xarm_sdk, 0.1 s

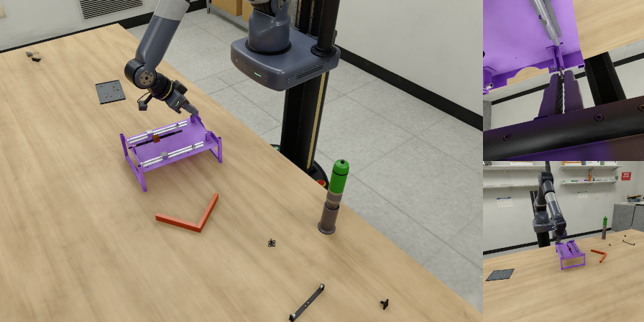R 426 69 124, -64 8 -77, -13 -99 0, 6. Base. Camera 936 974 842, -46 -58 -67, -79 61 1
arm.set_servo_cartesian([426.4, 69.3, 124.3, 179.7, 40.0, -7.5])
arm.set_gripper_position(46)
base.move(0.0, 0.0, 0.0)

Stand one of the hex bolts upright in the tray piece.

arm.set_servo_cartesian([426.0, 69.7, 121.7, 179.7, 39.9, -7.5])
arm.set_gripper_position(1)
base.move(0.0, -0.1, 0.0)
